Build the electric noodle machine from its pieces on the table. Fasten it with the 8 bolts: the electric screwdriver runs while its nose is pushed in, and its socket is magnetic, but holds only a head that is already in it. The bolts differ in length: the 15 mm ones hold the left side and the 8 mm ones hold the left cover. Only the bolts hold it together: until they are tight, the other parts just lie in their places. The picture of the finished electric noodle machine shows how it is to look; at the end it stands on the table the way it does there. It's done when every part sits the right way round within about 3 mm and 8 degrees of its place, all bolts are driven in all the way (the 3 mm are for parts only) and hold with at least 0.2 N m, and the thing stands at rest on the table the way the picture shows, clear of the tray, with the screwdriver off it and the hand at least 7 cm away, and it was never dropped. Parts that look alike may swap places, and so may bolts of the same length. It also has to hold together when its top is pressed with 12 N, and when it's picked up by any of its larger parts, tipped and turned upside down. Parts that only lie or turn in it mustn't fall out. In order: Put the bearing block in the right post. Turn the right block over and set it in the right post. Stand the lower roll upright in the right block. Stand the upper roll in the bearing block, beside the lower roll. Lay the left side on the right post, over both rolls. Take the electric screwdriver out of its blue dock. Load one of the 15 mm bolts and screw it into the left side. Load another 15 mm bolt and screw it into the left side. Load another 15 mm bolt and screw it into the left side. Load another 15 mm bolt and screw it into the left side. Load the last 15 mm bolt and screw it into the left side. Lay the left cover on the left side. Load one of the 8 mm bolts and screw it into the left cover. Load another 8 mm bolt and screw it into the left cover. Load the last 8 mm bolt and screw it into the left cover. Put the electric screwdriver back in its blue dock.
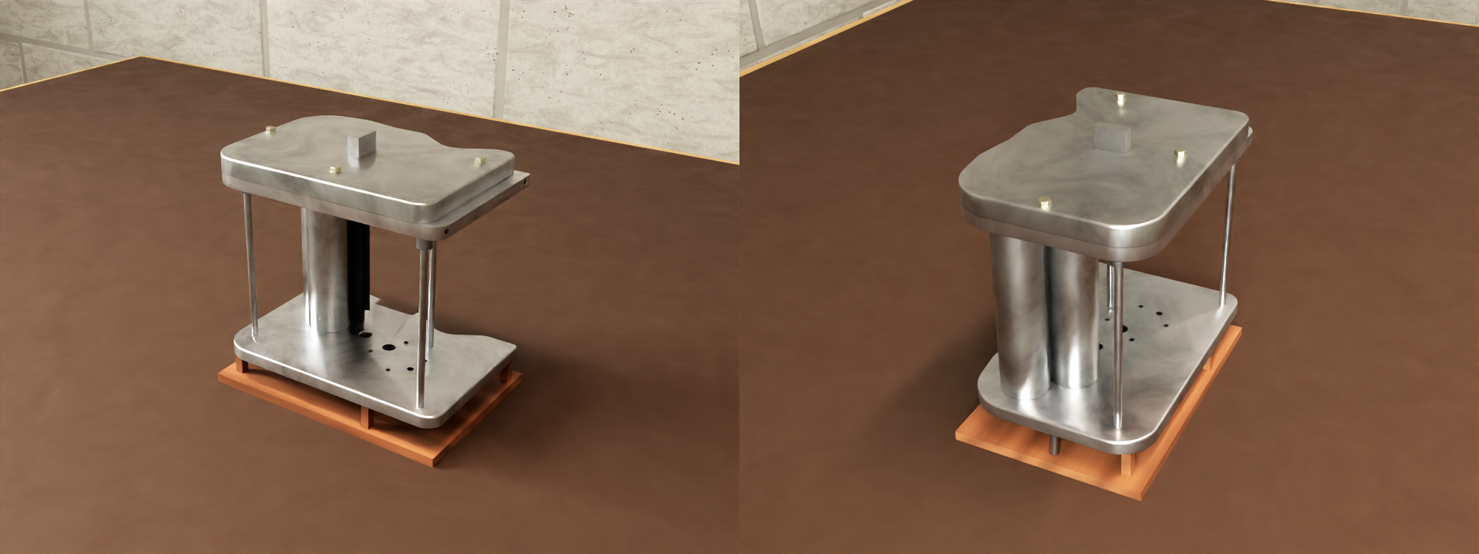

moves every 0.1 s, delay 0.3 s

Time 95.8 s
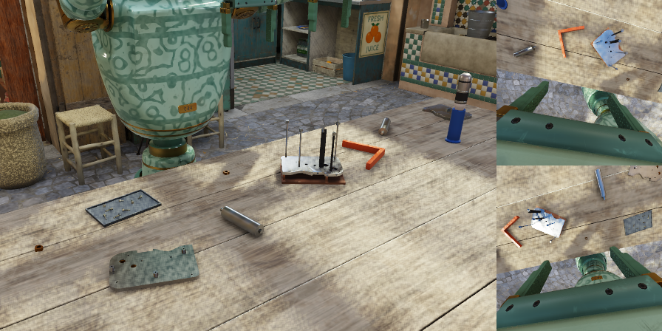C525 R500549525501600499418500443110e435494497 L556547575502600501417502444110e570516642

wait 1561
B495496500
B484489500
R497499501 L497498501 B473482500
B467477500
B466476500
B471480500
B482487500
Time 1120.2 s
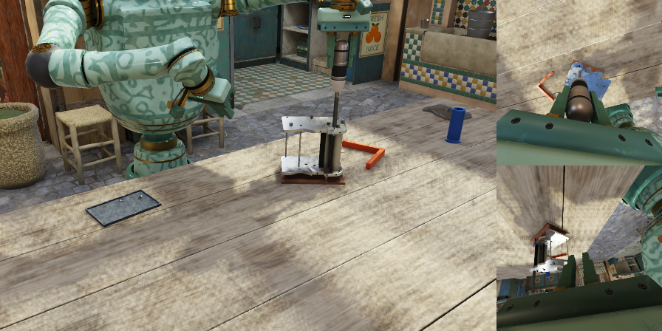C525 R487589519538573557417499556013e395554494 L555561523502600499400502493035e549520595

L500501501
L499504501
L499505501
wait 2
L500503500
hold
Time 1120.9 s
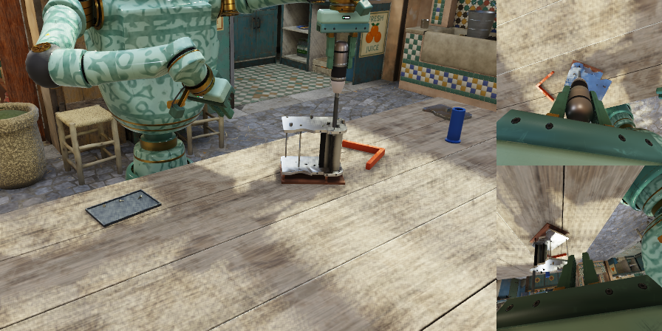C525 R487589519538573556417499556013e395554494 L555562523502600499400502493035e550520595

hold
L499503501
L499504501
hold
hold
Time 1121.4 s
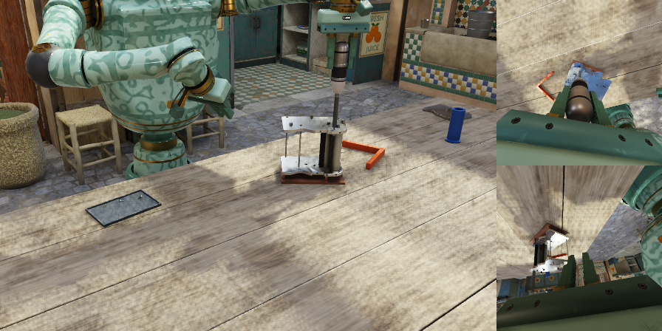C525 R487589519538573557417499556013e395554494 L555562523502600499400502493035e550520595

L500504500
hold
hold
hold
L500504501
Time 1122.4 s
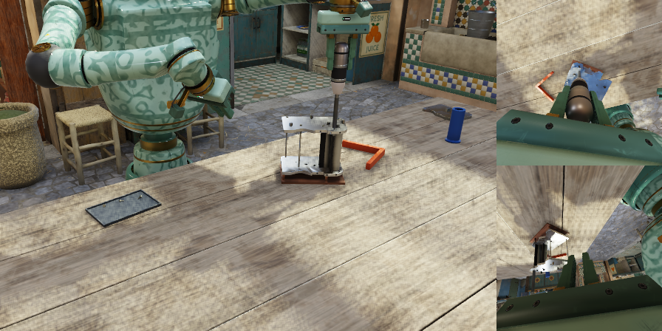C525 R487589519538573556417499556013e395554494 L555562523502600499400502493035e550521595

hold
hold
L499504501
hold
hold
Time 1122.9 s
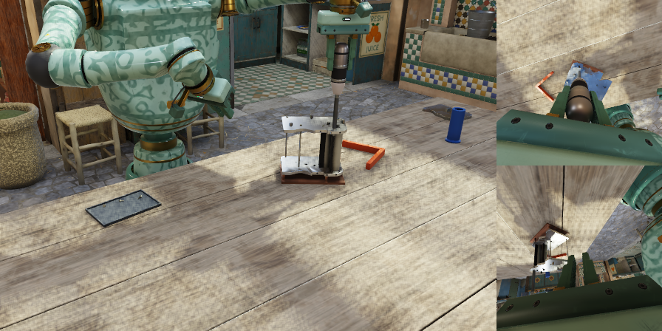C525 R487589519538573556417499556013e395554494 L555563523502600499400502493035e550521595

hold
L500504500
hold
L500504501
hold
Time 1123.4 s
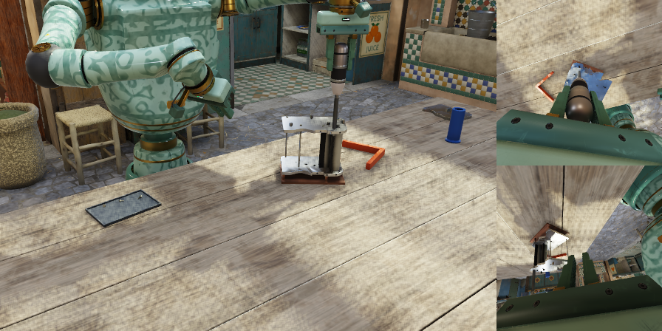C525 R487589519538573556417499556013e395554494 L555563523502600499400502493035e550521595

hold
hold
L500504500
hold
hold
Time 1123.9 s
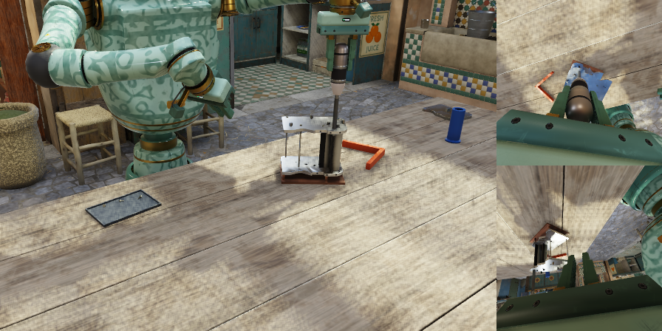C525 R487589519538573556417499556013e395554494 L555563523502600498400502493035e550521595

L499504501
hold
hold
L500504500
hold
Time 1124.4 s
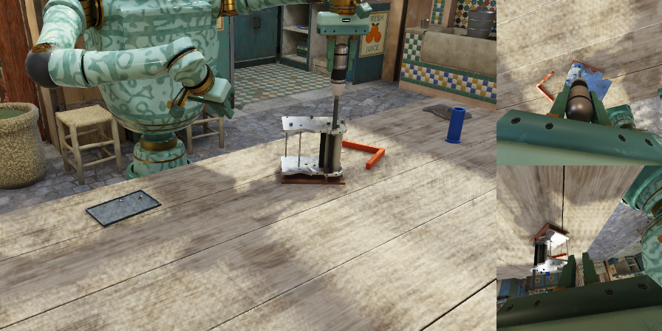C525 R487589519538573556417499556013e395554494 L555563523502600499400502493035e550521595

hold
L500504501
hold
hold
hold
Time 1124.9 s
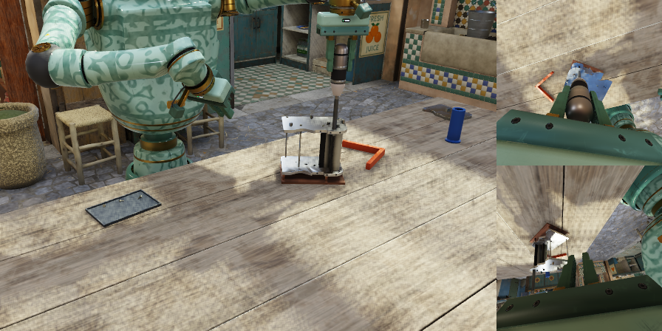C525 R487589519538573556417499556013e395554494 L555563523502600499400502493035e550521595

hold
L500505500
hold
hold
L499504501
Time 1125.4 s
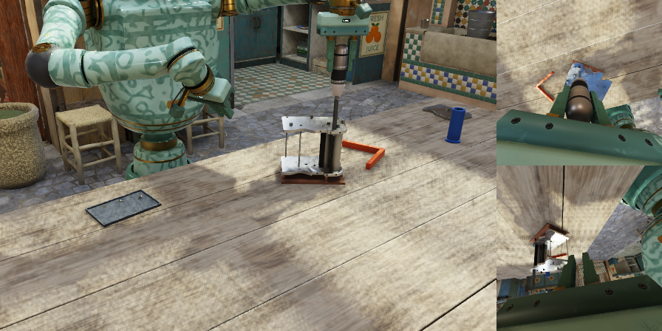C525 R487589519538573556417499556013e395554494 L555564523502600499400502493035e550521595

hold
hold
hold
hold
hold
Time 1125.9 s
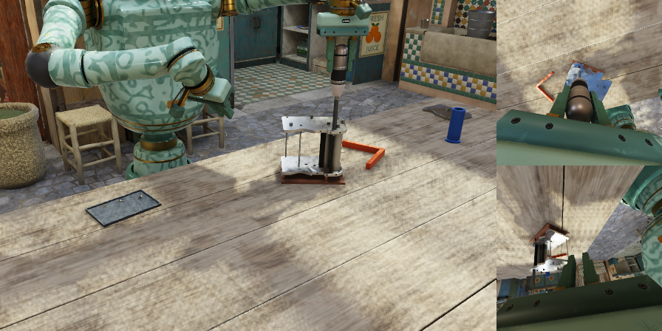C525 R487589519538573556417499556013e395554494 L555564523502600499400502493035e550521595

hold
hold
hold
hold
hold
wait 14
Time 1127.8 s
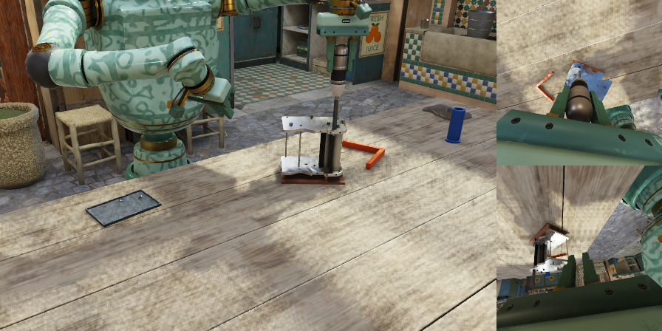C525 R487589519538573556417499556013e395554494 L555564523502600499400502493035e550521595

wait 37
R501499500497497499500 L500498500
R503497499493493497500 L499491501
R505495499488487494500 L496484507
R507492500483480491500 L493477515
R508490500480476491500 L487477527
R509490500479474492500 L482483538
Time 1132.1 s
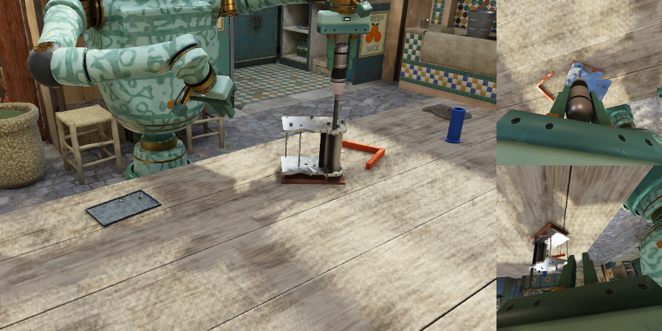C525 R489588518535578552410511543013e398553494 L554559524502600499400502493035e550519596

R510490498480473493500 L479491545
R509490498481473493500 L478498548
R507492498485477495500 L479505546
R505494498489483497500 L481512541
R503496499493489499500 L485515532
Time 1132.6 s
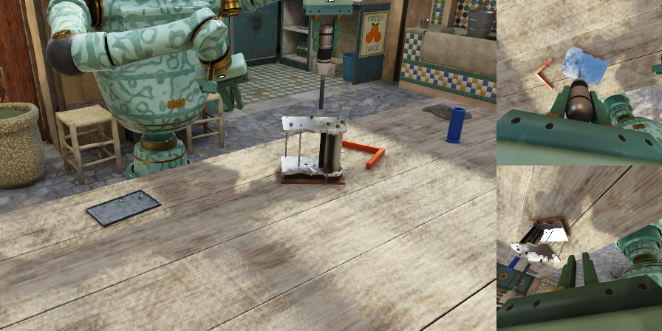C525 R493583516525590536406531489013e409547496 L545555545502600498400502493035e558514614

R502496499495493499500 L489514524
R501497500497496499500 L493511516
R501498501498497499500 L495507510
L497504505
L498502503
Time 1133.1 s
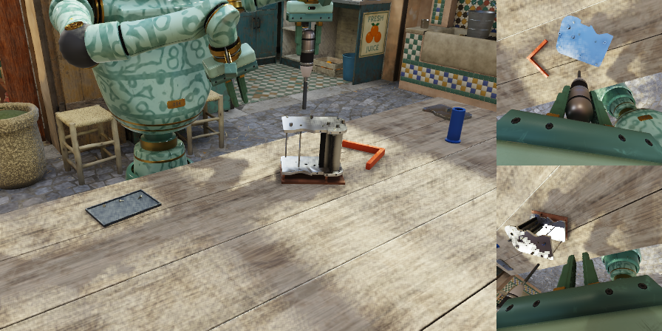C525 R495581515522593530409531471013e414544497 L539562558502600499400502493035e561518627

L498501502
hold
hold
hold
hold
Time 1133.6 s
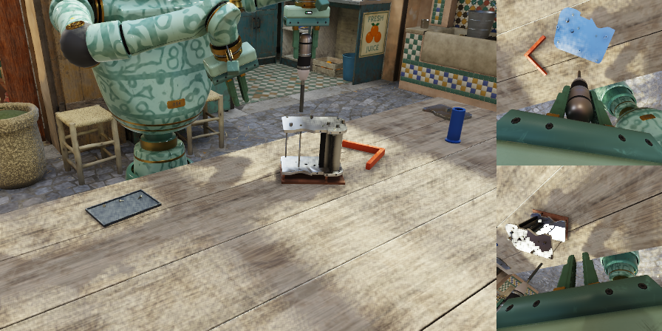C525 R495581515522593530410531469013e414543497 L538563560502600499400502493035e562519628

B501502501
B503508506
B506519514
B509530522
R503500502 B512540530
B514549537
B516556541
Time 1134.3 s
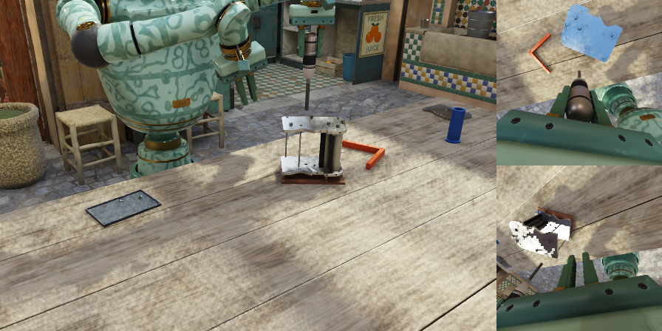C525 R506581520521593531411531466013e426544499 L547563566502600499401502489035e569518636

B517561545
B518564547
B518564547
B517562546
B516558543
